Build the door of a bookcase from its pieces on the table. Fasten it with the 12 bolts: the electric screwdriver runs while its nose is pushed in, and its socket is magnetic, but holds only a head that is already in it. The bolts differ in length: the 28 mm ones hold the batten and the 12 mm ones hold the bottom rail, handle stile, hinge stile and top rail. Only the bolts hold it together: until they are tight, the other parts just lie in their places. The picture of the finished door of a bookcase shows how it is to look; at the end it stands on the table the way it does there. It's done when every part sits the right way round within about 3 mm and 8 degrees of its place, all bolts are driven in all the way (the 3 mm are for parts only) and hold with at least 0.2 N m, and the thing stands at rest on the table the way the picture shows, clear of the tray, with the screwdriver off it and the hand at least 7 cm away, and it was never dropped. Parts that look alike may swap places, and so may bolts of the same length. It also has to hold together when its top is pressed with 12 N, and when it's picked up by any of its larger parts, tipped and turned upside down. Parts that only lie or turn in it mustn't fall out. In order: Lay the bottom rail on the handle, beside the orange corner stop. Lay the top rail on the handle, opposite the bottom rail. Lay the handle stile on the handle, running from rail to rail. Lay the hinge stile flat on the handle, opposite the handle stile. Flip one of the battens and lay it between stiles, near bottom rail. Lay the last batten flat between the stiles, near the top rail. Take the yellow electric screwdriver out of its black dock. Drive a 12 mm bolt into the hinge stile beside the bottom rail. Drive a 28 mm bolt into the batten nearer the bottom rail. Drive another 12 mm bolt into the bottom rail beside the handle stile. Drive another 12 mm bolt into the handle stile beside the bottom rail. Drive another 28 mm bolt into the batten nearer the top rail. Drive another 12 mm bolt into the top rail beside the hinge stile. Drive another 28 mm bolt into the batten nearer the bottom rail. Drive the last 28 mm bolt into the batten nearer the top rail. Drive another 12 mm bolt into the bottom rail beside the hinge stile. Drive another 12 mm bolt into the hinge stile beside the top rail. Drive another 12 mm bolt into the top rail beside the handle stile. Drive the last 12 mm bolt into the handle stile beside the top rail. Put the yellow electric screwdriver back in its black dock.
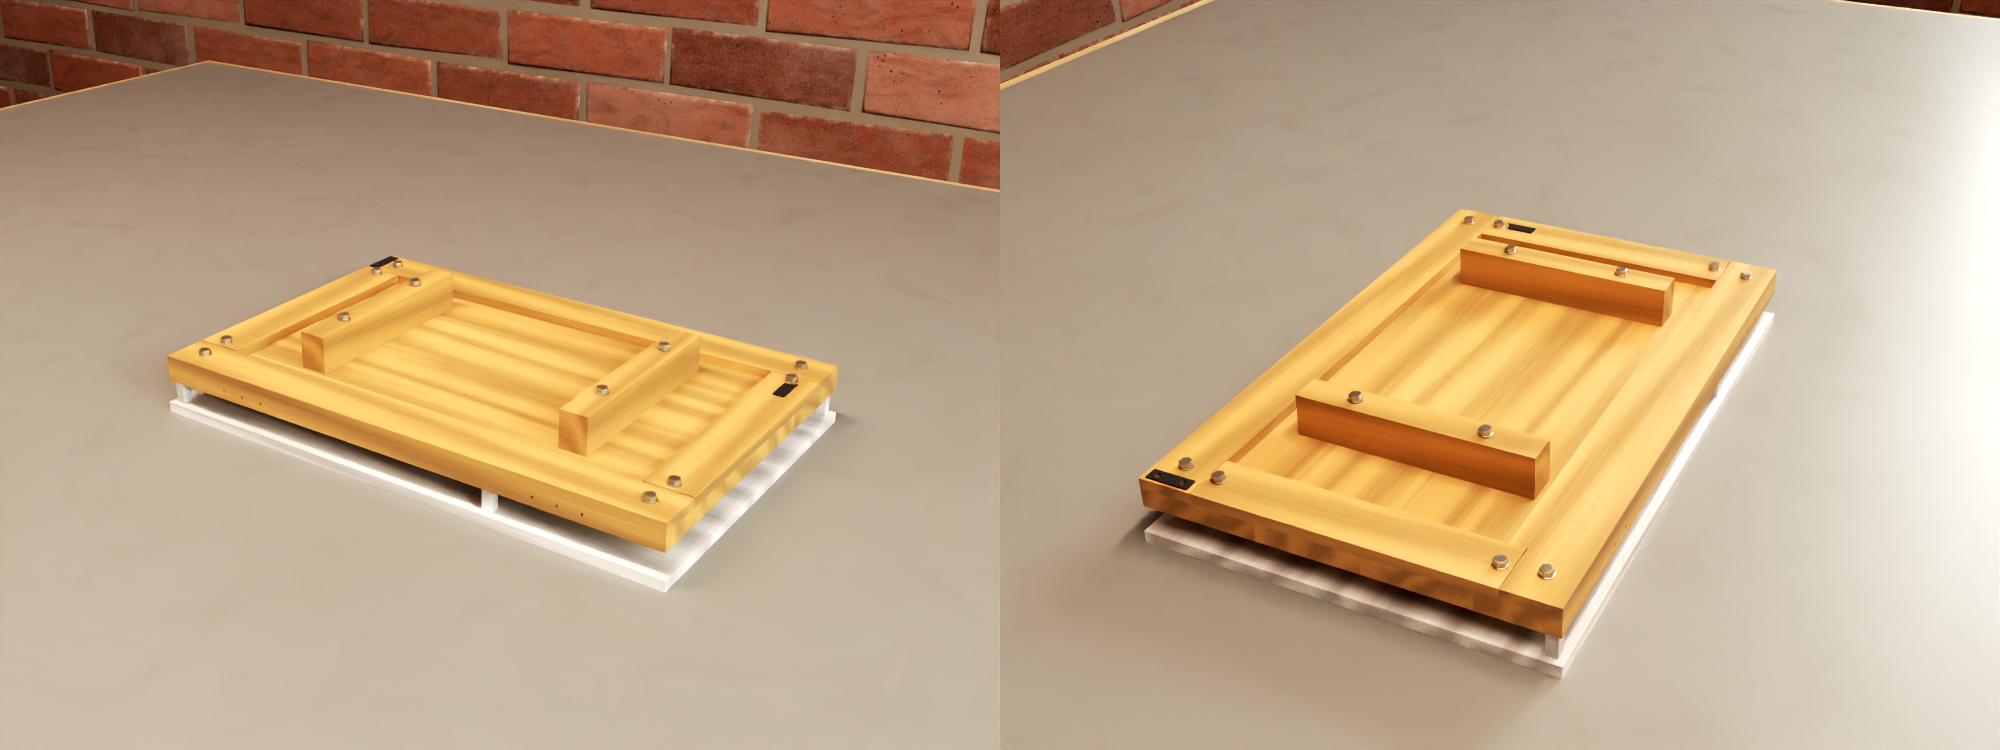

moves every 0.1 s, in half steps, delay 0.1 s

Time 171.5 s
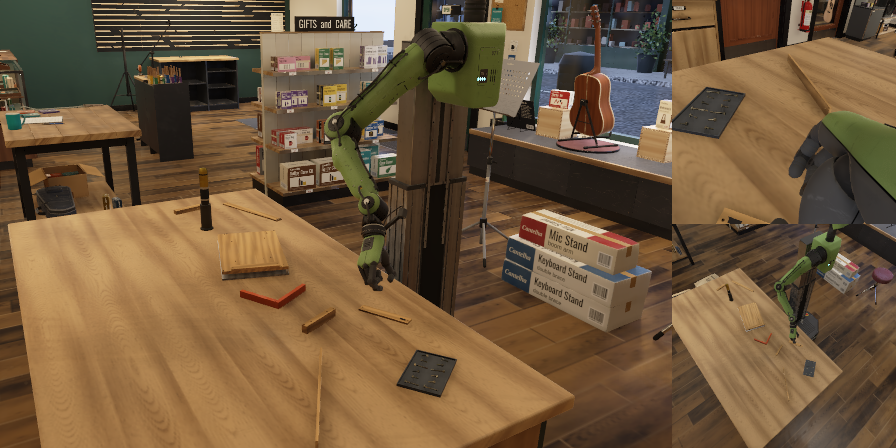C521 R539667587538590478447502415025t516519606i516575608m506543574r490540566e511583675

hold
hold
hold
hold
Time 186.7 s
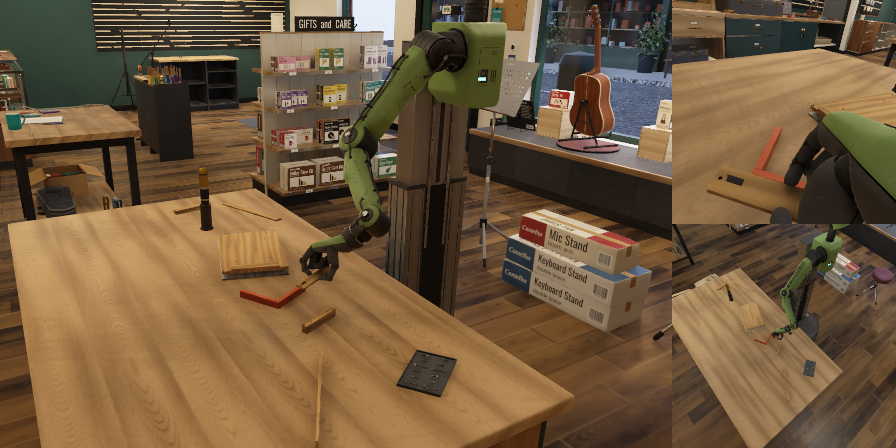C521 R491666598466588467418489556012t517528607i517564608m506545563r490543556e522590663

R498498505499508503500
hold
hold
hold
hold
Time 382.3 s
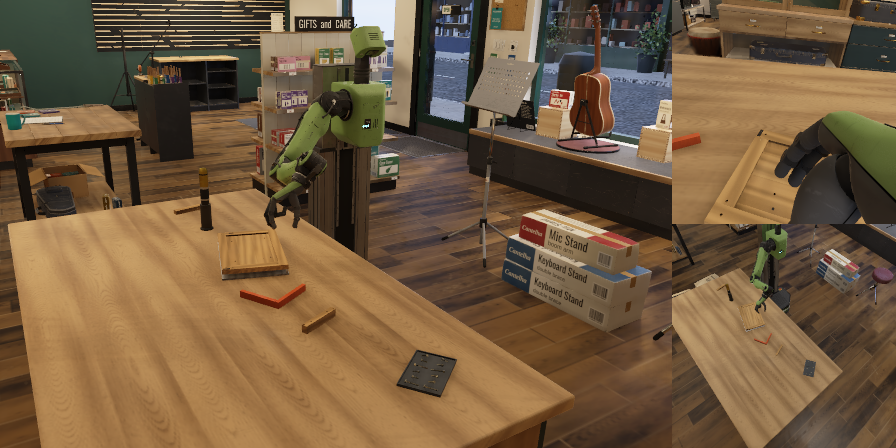C521 R469655671506589455402497480049t515515625i524579626m506579625r490540566e461639764

B553500499
B558500500
B562500500
B566500500
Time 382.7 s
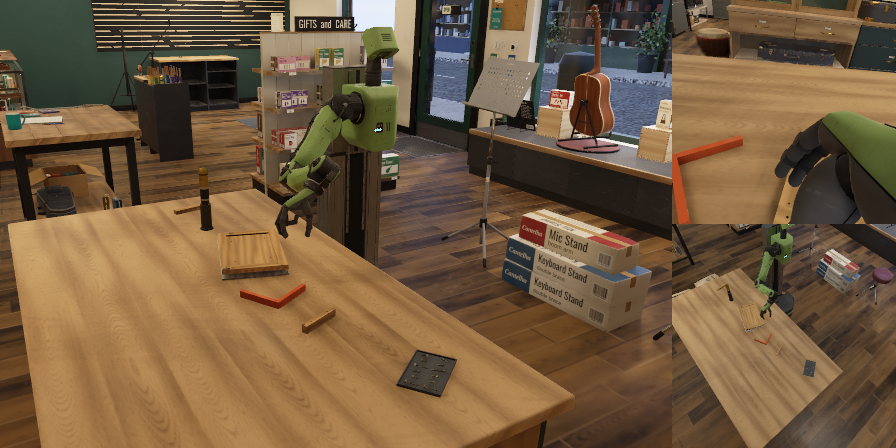C521 R479655651506589455402497480049t515515625i524579626m506579626r490540566e472639745

B569500499
B572500499
R500500500 B573500499
B575500500
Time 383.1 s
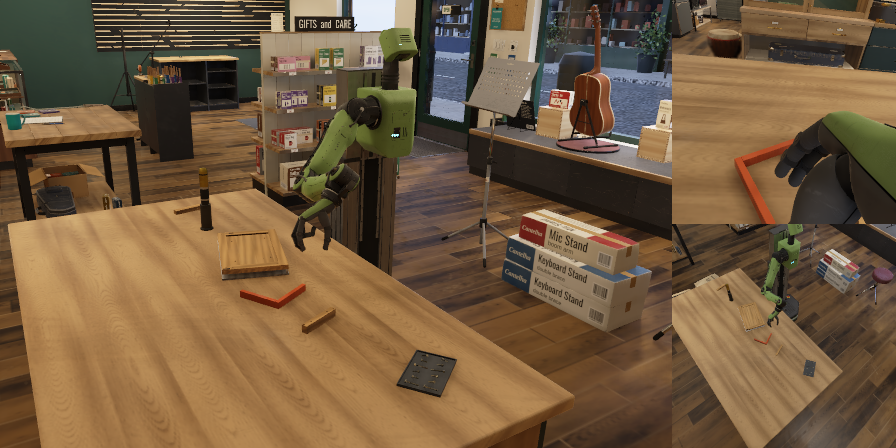C521 R493655625506589455402497480049t515515625i524579626m506579626r490540566e485639720

B576500500
B577500500
R502500499 B577500499
B577500499
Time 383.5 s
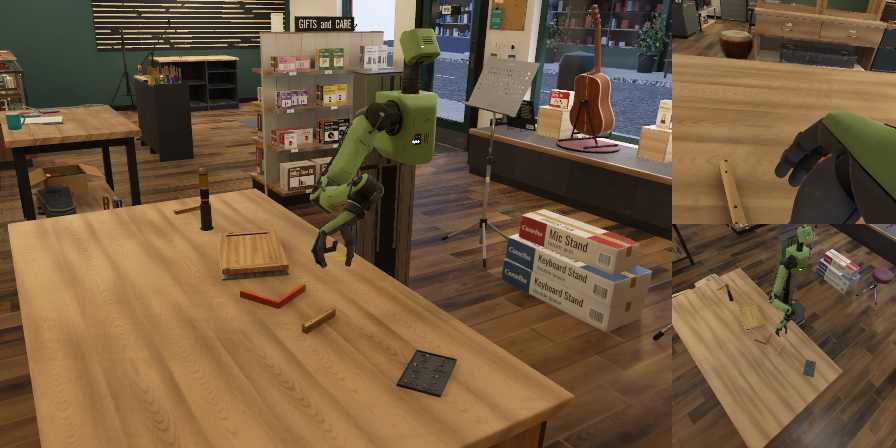C521 R508655598506589455402497480049t515515625i524579626m506579626r490540566e500639693

R500500500 B576500499
B574500500
B571500500
R501498502 B569500500
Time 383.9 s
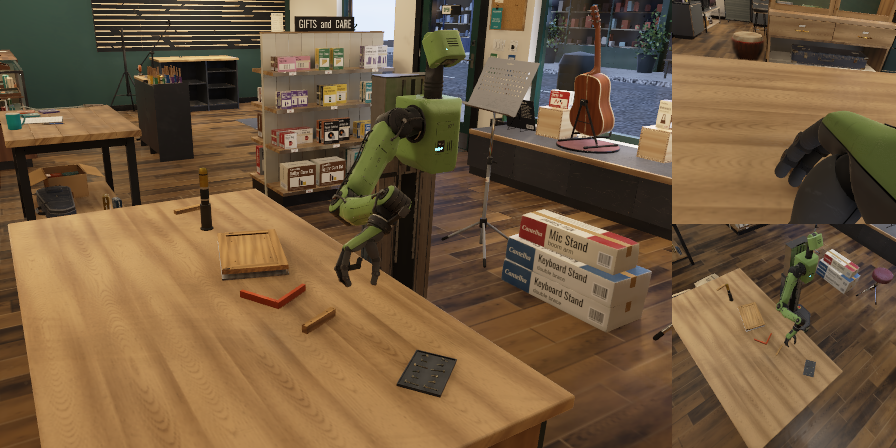C521 R523655570506589455402497480049t515515625i524579626m506579626r490540566e515639665

B566500499
B562500499
B558500500
B554500500
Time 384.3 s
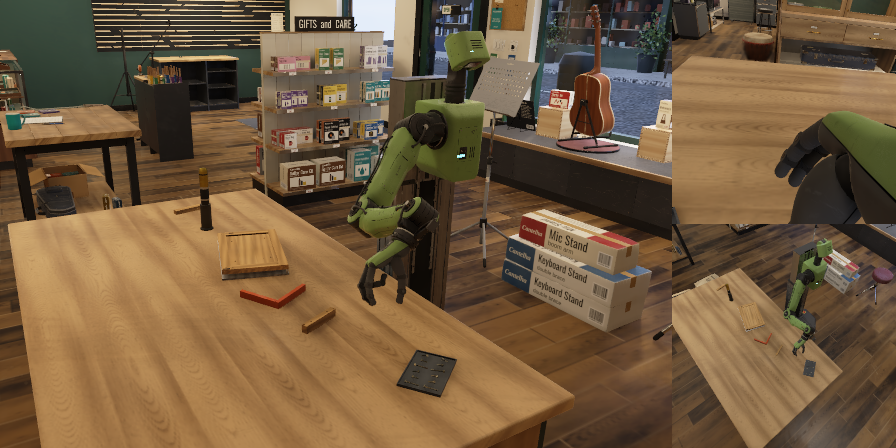C521 R536655546506589455402497481049t515515625i524579626m506579626r490540566e528639641

B549500500
B544500500
B538500500
B533500499
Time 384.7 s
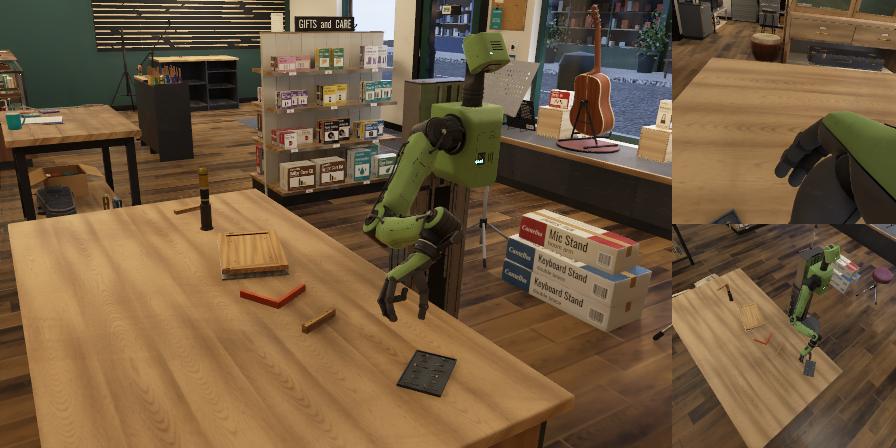C521 R545655529506589455402497481049t515515625i524579626m506579626r490540566e538639622

B526500499
B520500500
B514500500
B508500500
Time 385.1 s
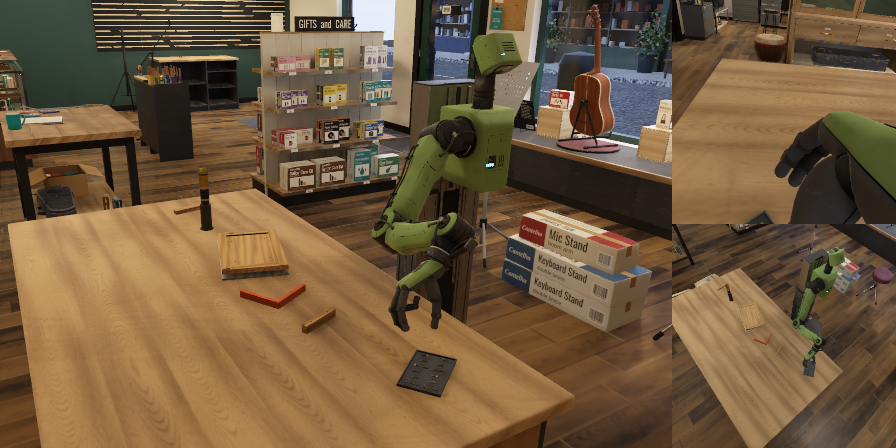C521 R550655520506589455402497481049t515515625i524579626m506579626r490540566e544639612

hold
hold
hold
hold
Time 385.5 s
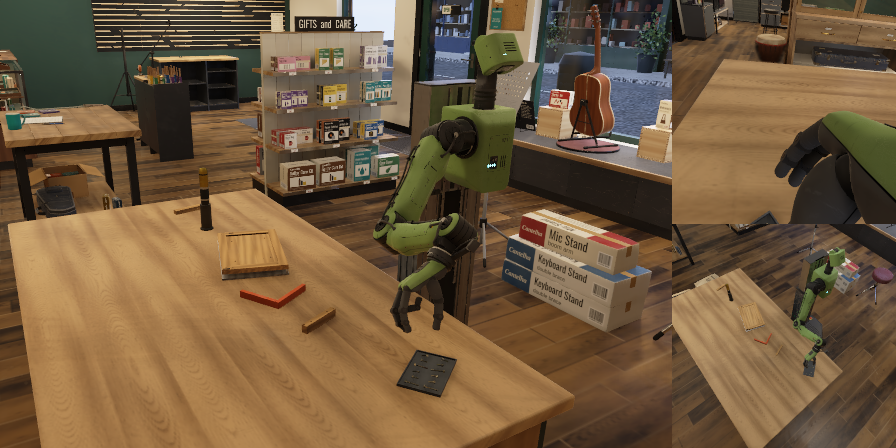C521 R550655519506589455402497481049t515515625i524579626m506579626r490540566e545639611

hold
hold
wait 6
R500494500
R500482500e500482500
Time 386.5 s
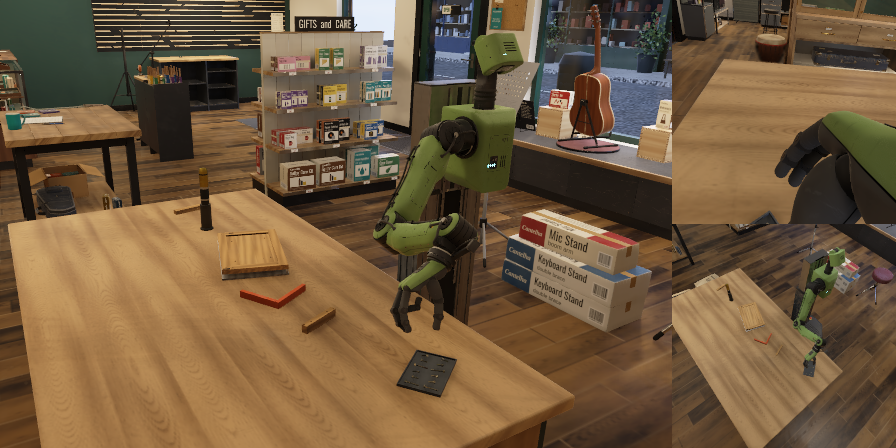C521 R550655519506589455402497481049t515515625i524579626m506579626r490540566e545639611

R500464500e500464500
R501454502e501452502
R501456502e501454502
R500466500
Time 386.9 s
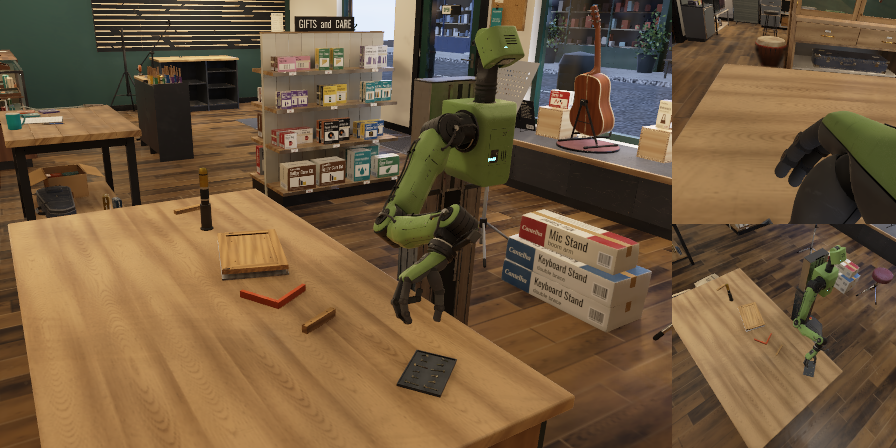C521 R550649519506589455402497481049t515515625i524579626m506579626r490540566e545633610

R500482500e500482500
hold
hold
hold
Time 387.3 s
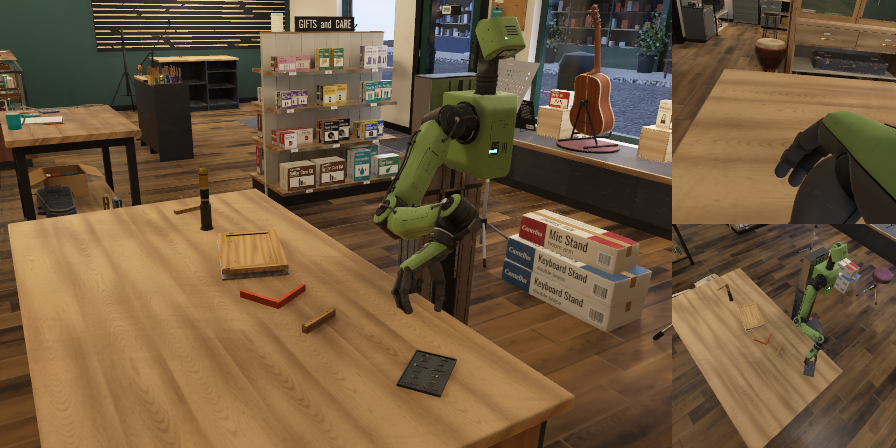C521 R550644519506589455402497481049t515515625i524579626m506579626r490540566e545628611

hold
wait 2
R492502497497496503500
R481506491495490509500
R471508486493484514500
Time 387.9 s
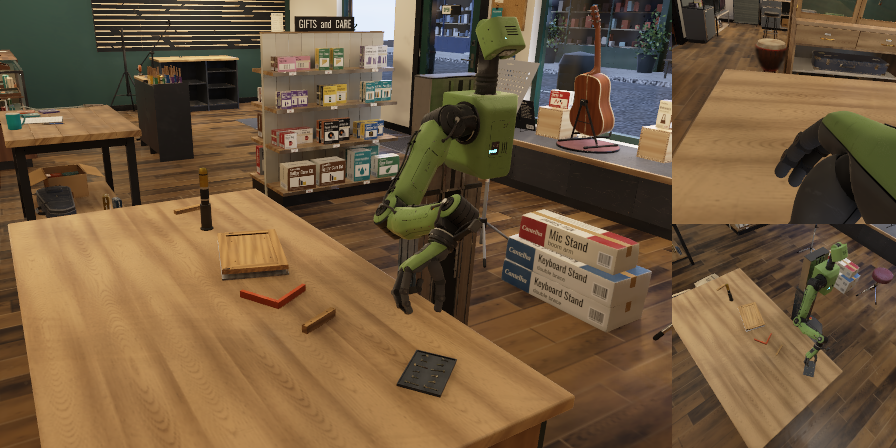C521 R550644519506589454402496480049t515515625i524579626m506579626r490540566e544628611

R465508484490480517500
R465508484488476518500
R465506484487472521500
R470506484489470522500
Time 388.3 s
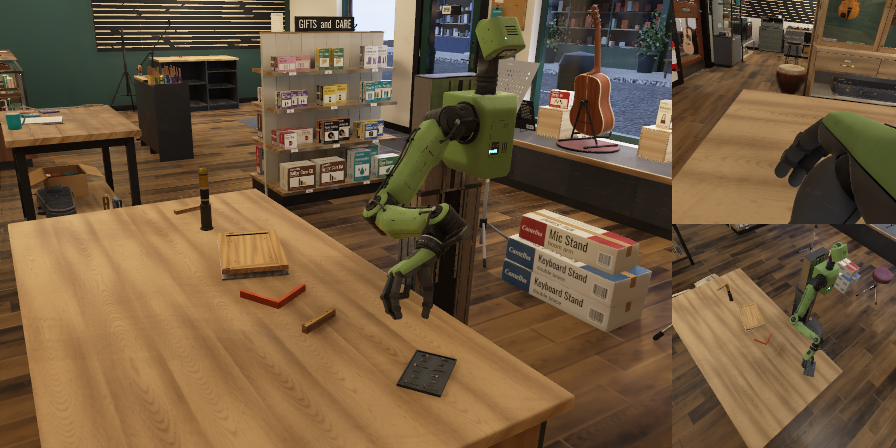C521 R543646515502586449407483467049t515515625i524579626m506579626r490540566e537626615

R473506487491470521500
R478504489492470518500
R481504491492468518500
R484504493495468519500
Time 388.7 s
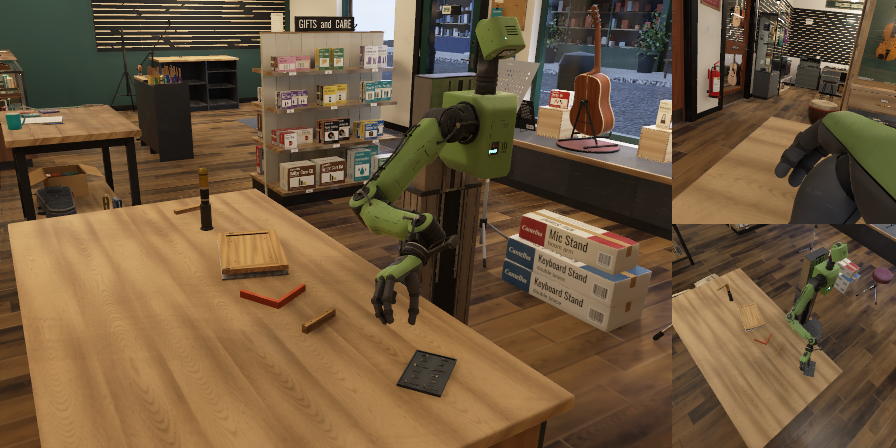C521 R537647512501583444420467450049t515515625i524579626m506579626r490540566e528622621

R487504495495468519500
R492504497497468519500
R493506499499466518500
R494506502498466516500
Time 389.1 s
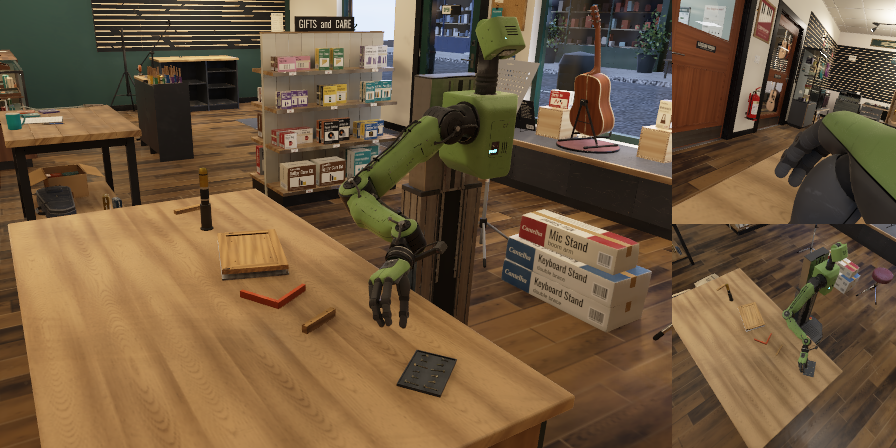C521 R534648511503581442439455435049t515515625i524579626m506579626r490540566e520616625

R495506504500466515500
R498506505501466517500
R500506504502466516500
R499506509502466516500
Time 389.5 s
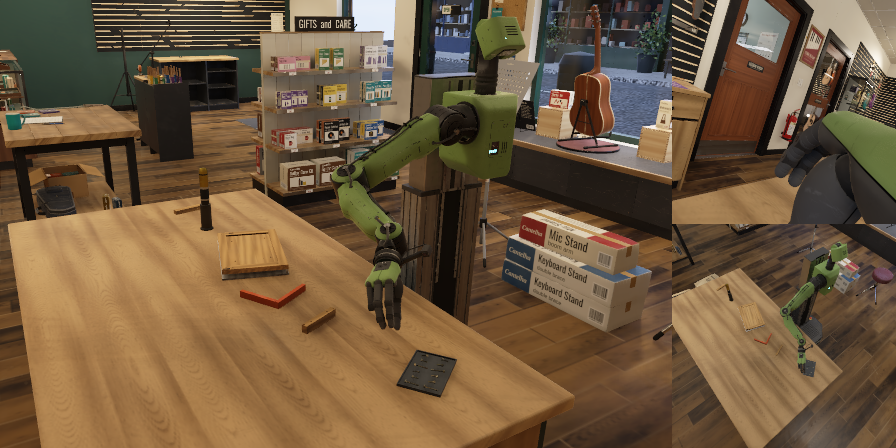C521 R533650512508582443463449422049t515515625i524579626m506579626r490540566e515609627

R498508512503466514500
R497508514505466513500
R495508515505466513500
R494506518506466515500
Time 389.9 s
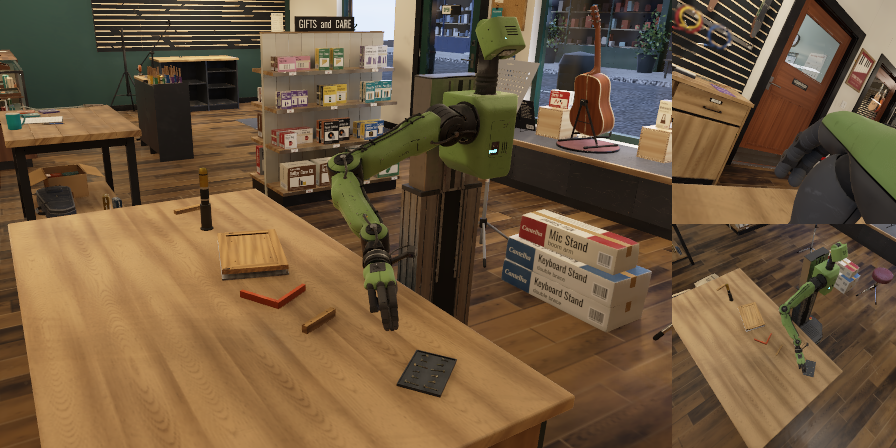C521 R533652514513584447489448415049t515515625i524579626m506579626r490540566e512601627

R495506519508466514500
R492506523510466513500
R489508526509466511500
R488508529511466511500
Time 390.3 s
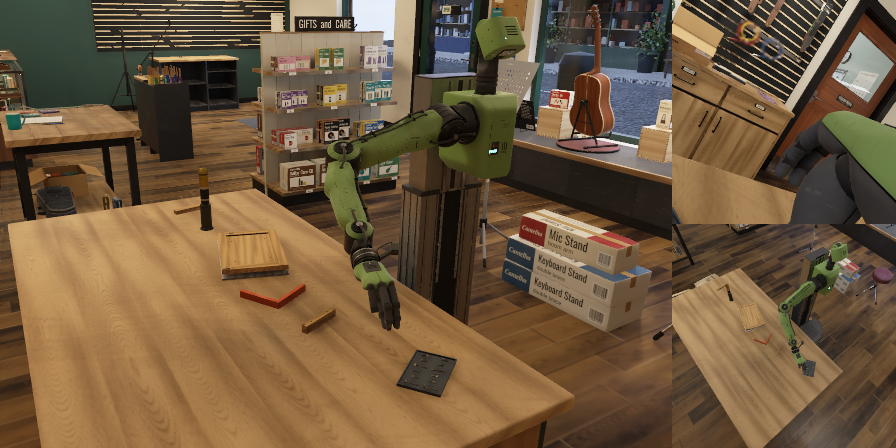C521 R532653518516588455515453413049t515515625i524579626m506579626r490540566e510593626

R485506532511466511500
R482504535513466510500
R477506540515466509500
R473504546516466508500
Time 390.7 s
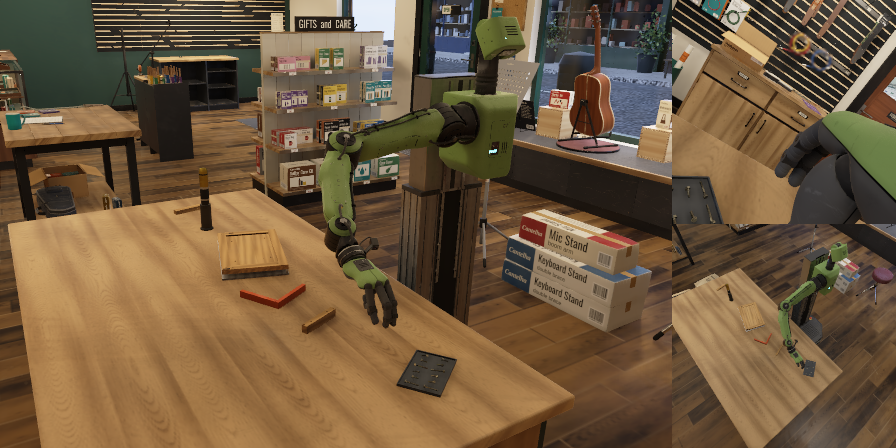C521 R529655525519592466540461417049t515515625i524579626m506579626r490540566e510586624

R469504550516466508500
R463504556518468508500
R455506564520468507500
R448504573519470505500
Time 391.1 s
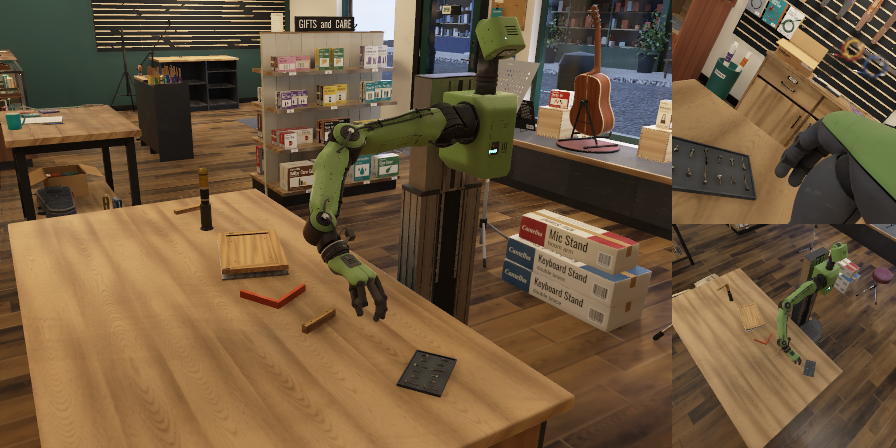C521 R522656536519596482561473425049t515515625i524579626m506579626r490540566e511581621

R442506580519472503500
R438506582519476503500
R438506582516482502500
R438508582513486501500
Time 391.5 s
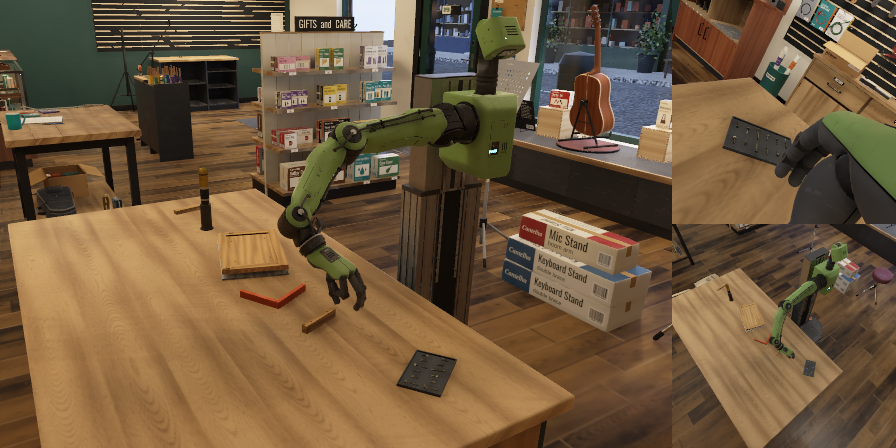C521 R510658552518598498575485436049t515515625i524579626m506579626r490540566e511581621

R437510584511490500500
R440512581509492501500
R446512574505494502500
R457512563505496502500
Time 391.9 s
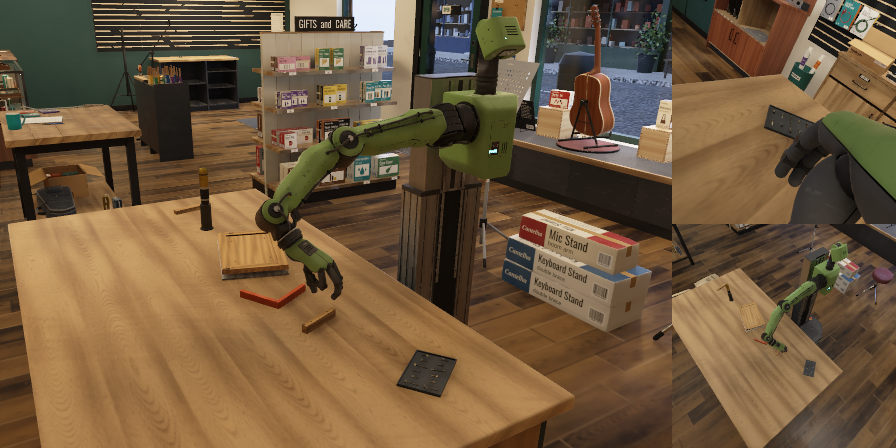C521 R497659569518598507581489442049t515515625i524579626m506579626r490540566e509584625

R469510552503496501500
R483506533
hold
hold
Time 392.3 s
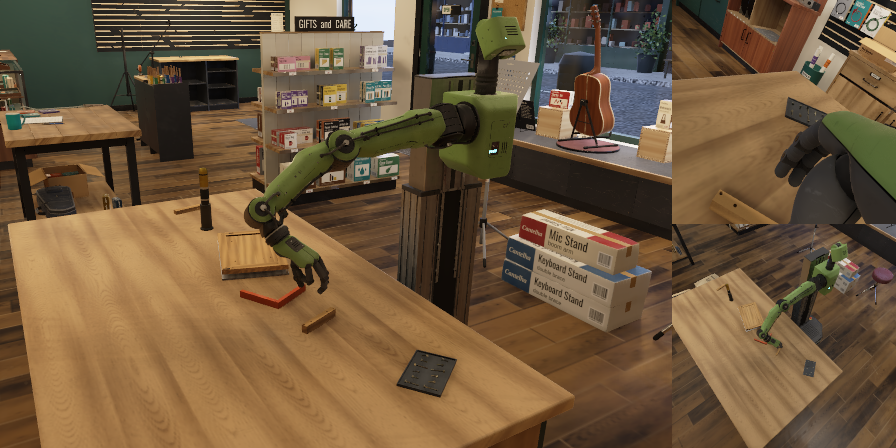C521 R489661580517598509582491444049t515515625i524579626m506579626r490540566e508587628

hold
hold
hold
hold
hold
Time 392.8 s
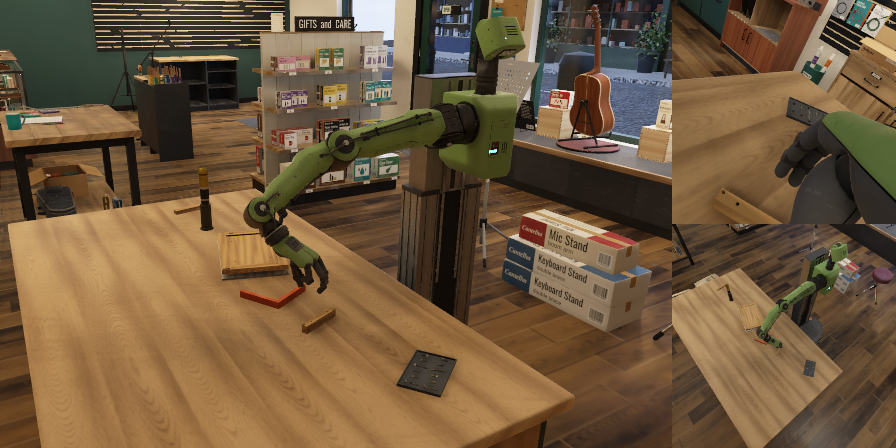C521 R489661580517598509582491444049t515515625i524579626m506579626r490540566e508587628

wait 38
R501506502501500502500
R501524502498502505500
R501542502497502510500
R500556504496504512500
R500558504495504515500
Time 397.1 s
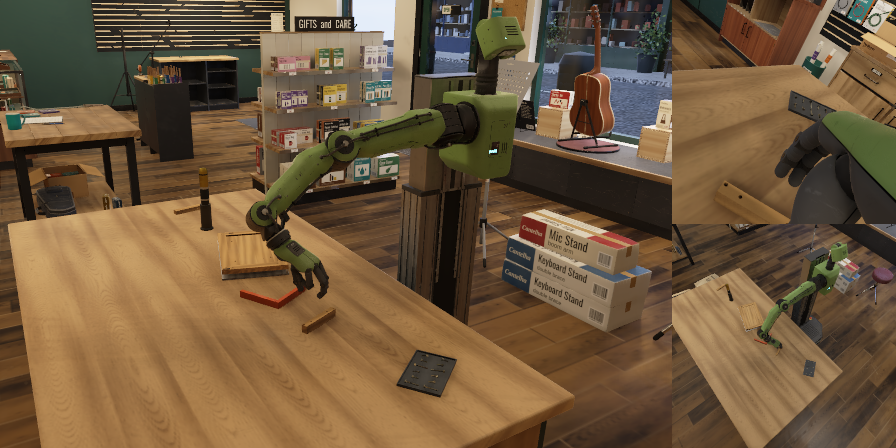C521 R489666580514599508582493443049t515515625i524579626m506579626r490540566e507587629

R500550504495504513500
R499534503493500509500
R501518502
hold
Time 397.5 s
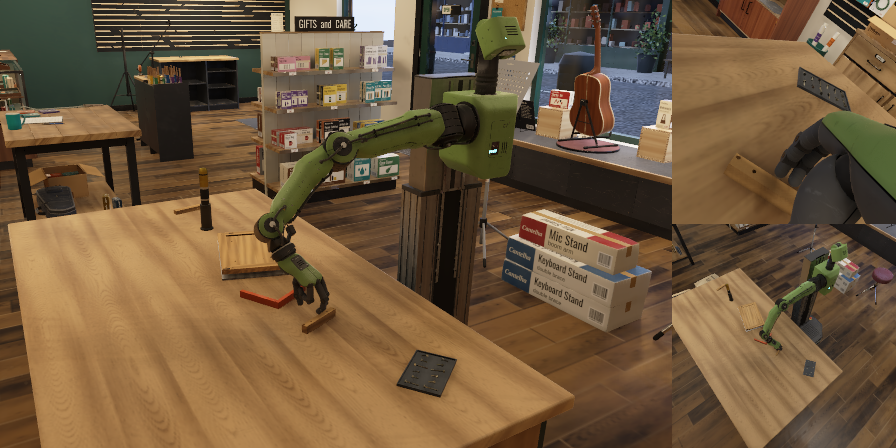C521 R489676581505600504581498442049t515515625i524579626m506579626r490540566e506589632

hold
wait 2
R500500500
R500504500499502503500
R500508500
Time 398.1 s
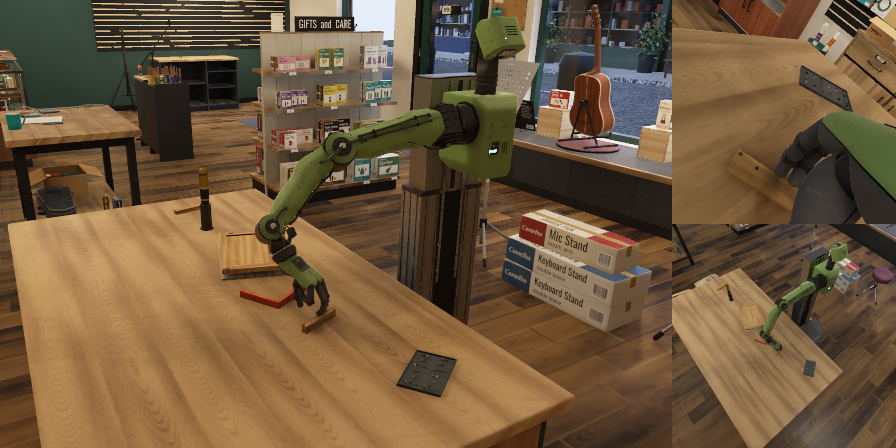C521 R489677581505600503581498442049t515515625i524579626m506579626r490540566e506589632

R501510502499502503500
R501510502499502503500
R501508502
R500498500502500499500
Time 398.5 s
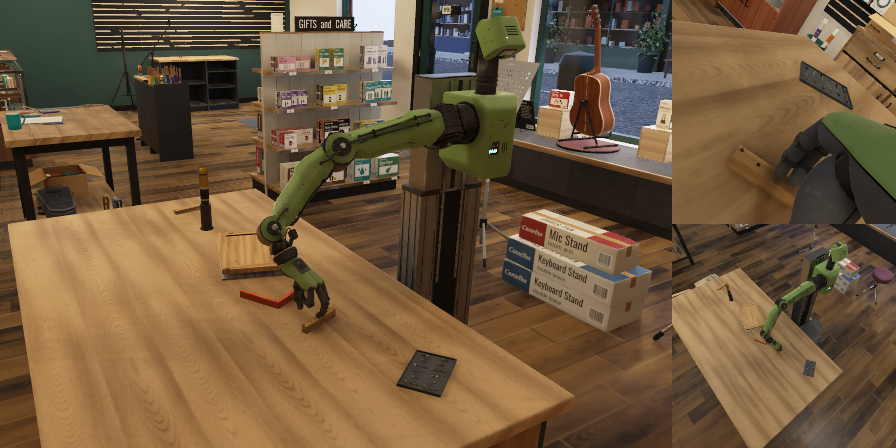C521 R489679581503600502581499441049t515515625i524579626m506579625r490540566e506589632

hold
hold
hold
hold
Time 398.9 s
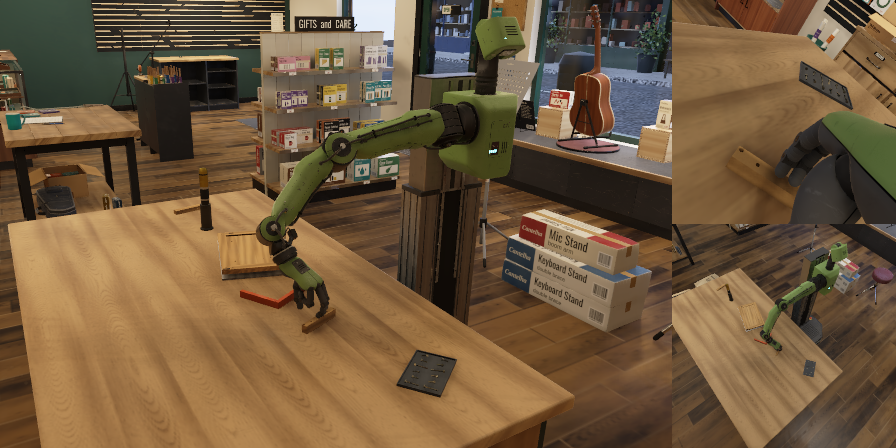C521 R489678581504600503581499441049t515515625i523579626m506579625r490540566e506589632

hold
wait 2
R502500499498498501500
R505502496
R507504495
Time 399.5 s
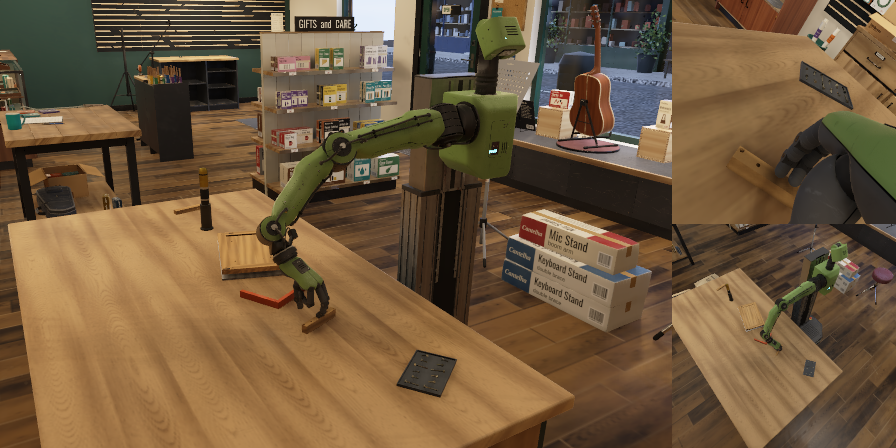C521 R489678581503600503581499441049t515515625i523579626m506579625r490540566e506589632

R507502495
R505504496
R505504496500500500500
R505506496m500503501
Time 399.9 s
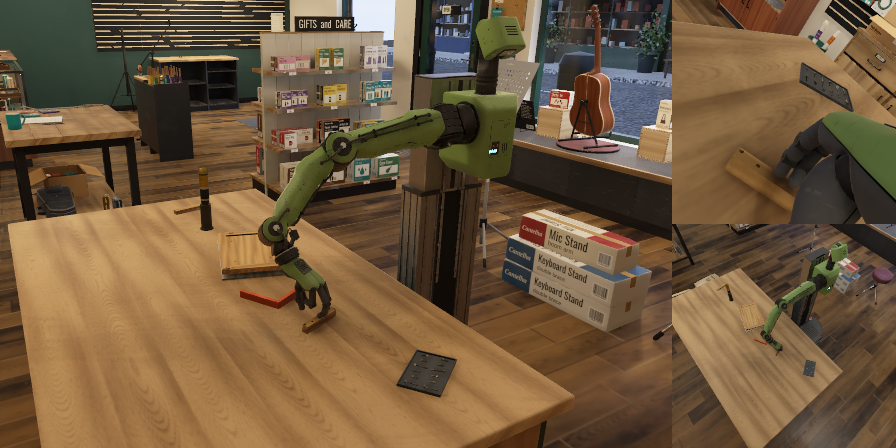C521 R490679580503600502581499442048t515515625i523579626m506577625r490540566e506589632

R506506498
R504508498m500503501
R504508498501502502500m500501501
R502508499
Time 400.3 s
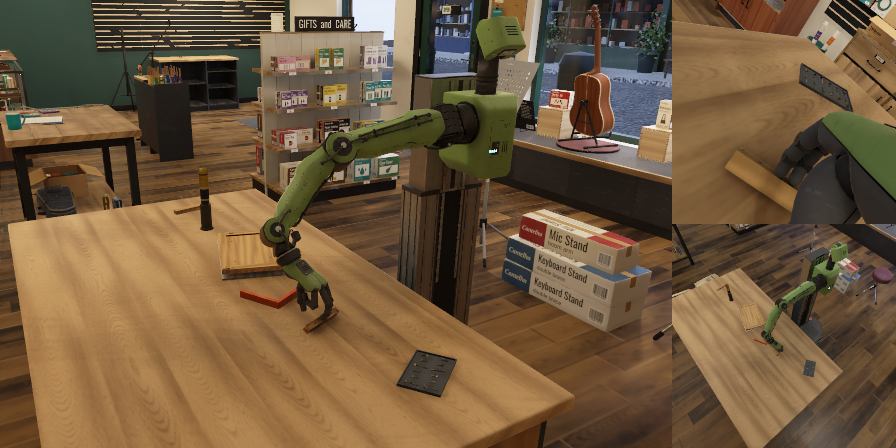C521 R492679579503600502581498442051t515515625i524580626m506581625r490540566e506589632

R502508499m500498501
R504508498i500498499
R506508498i500497499m500497500
R506508498501500502500
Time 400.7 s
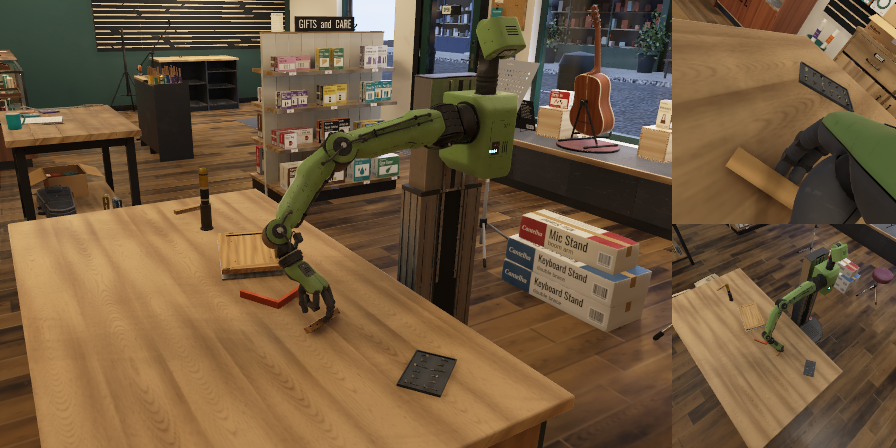C521 R493680578503600501581499441052t515514625i524581626m506582626r490540566e506589632

R506508498i500497500m500497499
R507510497499502503500
R507508495m500497500
R507504495m500498500
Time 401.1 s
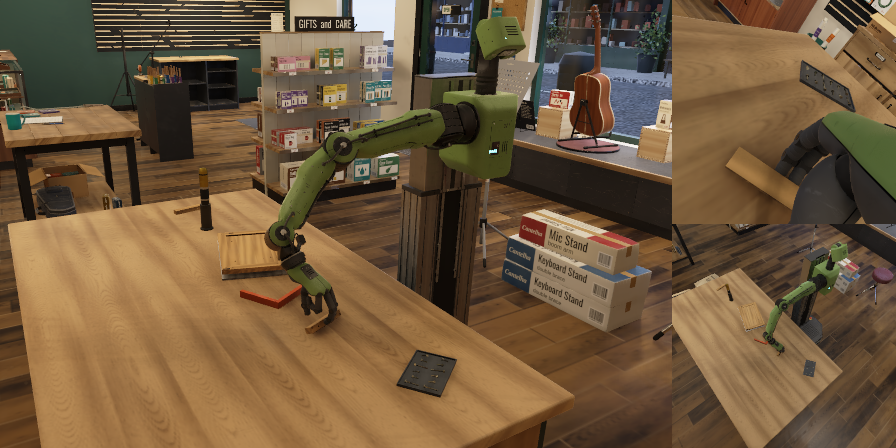C521 R494681577502600501581499441050t515514625i524579625m506580625r490540566e506589631

R510500494i500501500m500501500
R510500494
R510498494
R510498494
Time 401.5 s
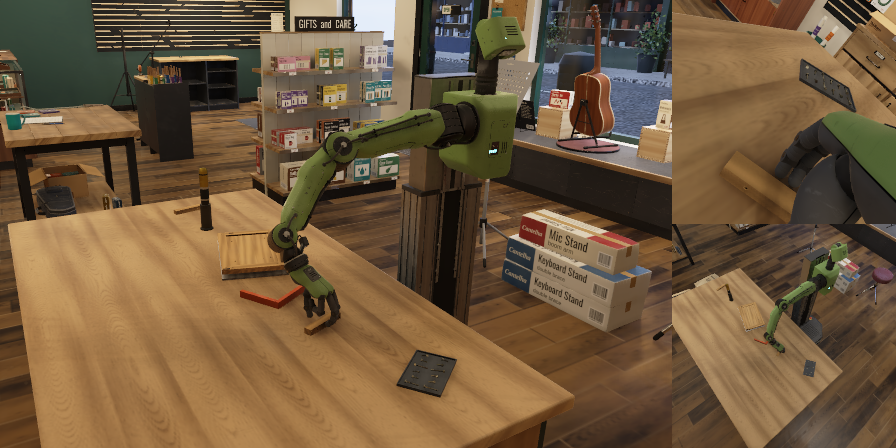C521 R496682576501600501580499440049t515514625i524579625m506579625r490540566e507588631

R510500494
R510500494500500500500
hold
hold
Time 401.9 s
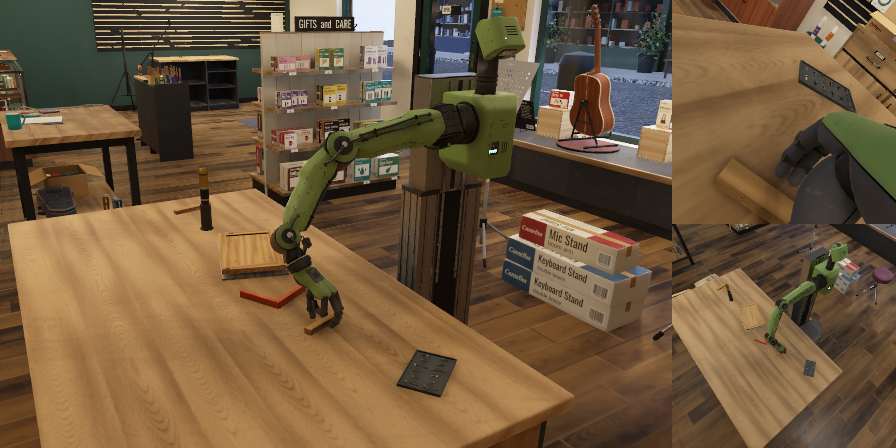C521 R498682575502600501580499440050t515515625i524579625m506580625r490540566e507588630

hold
hold
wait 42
R499486498503498497500
R497468499508496493500
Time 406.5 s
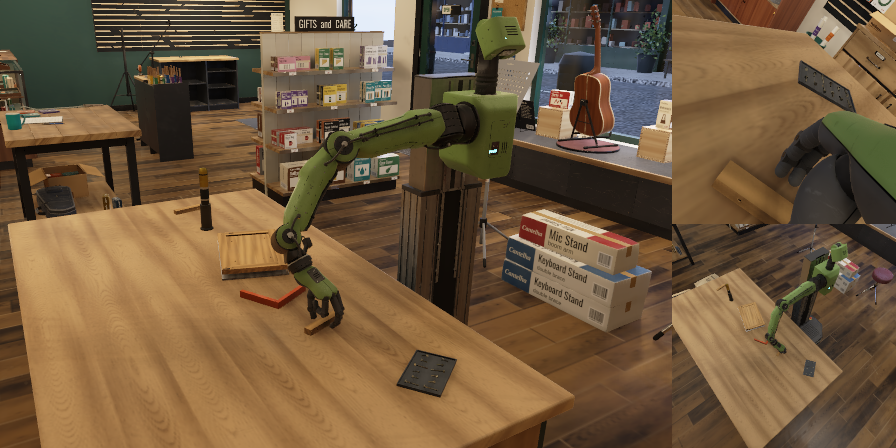C521 R498682575502600501580499441050t515515625i524579625m506580625r490540566e507588630

R484466509507498491500
R469476524506504493500
R469494526501504497500
R481512517497502503500
